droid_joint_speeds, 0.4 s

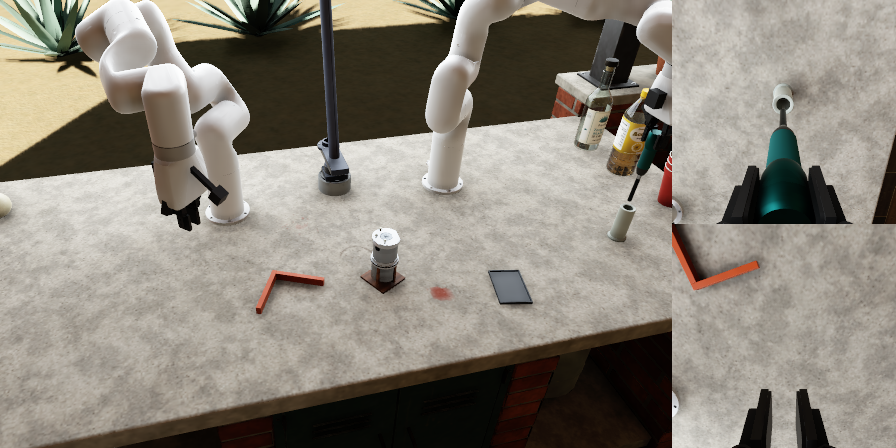R joints 56 -37 -54 127 -30 78 -32, 431 -411 270, 0 0 -100, 72 -69 0, 17. L joints -47 5 2 97 0 77 47, 417 688 311, 0 0 -100, 100 2 0, 34. Camera 1367 -335 930, -77 19 -61, 24 97 0

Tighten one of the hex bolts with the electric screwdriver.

[0.00, 0.00, 0.00, 0.00, 0.00, 0.00, 0.00, 0.81, 0.16, -0.37, 0.11, 0.34, 0.02, 0.02, 0.13, 1.00]
